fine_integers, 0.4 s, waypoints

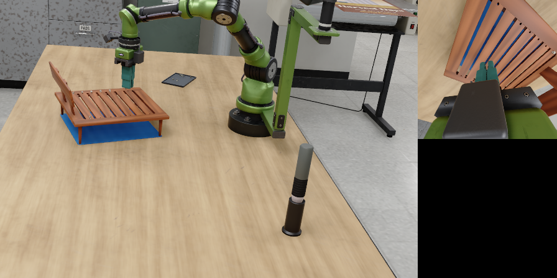R 430 19 141, 0 0 -100, 49 87 0, 6. Camera 432 1802 748, -14 -90 -40, -99 11 10
43044,1887,14119,7939,30392,-34,609

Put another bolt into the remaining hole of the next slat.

47617,13203,13468,1625,29477,-227,9
